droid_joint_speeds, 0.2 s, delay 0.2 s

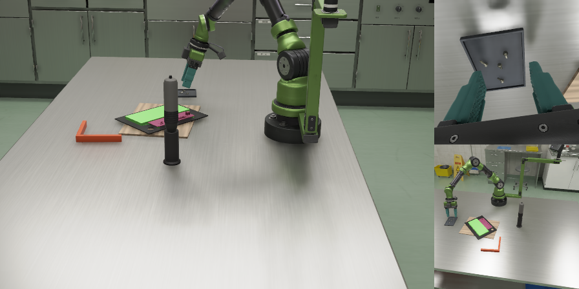R joints 58 38 9 95 5 46 -85, 353 -352 52, 32 5 -95, -14 99 0, 56. Camera 156 1829 712, 4 -92 -38, -100 -4 1

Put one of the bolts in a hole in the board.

[-0.02, 0.00, -0.02, 0.00, 0.02, 0.00, -0.02, 0.81]
